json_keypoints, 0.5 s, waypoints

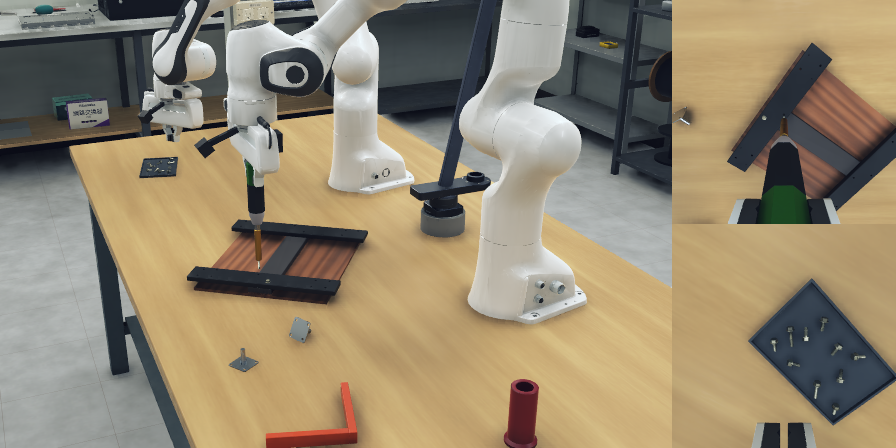R 464 -663 91, 6 10 -99, 52 -85 -5, 5. L 468 110 233, 2 0 -100, 0 -100 0, 30. Camera 908 1616 789, -34 -86 -39, -93 38 -1
{"right": {"points": [456.9, -674.8, 210.1, 458.0, -652.1, 91.6, 470.9, -673.5, 90.3]}, "left": {"points": [466.2, 110.6, 352.9, 468.4, 85.2, 233.0, 468.4, 134.9, 232.8]}}

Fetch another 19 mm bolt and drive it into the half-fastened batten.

{"right": {"points": [463.2, -700.4, 158.8, 457.3, -688.4, 38.8, 469.6, -713.0, 38.9]}, "left": {"points": [466.4, 110.4, 354.0, 468.4, 99.7, 234.0, 468.4, 120.2, 233.9]}}
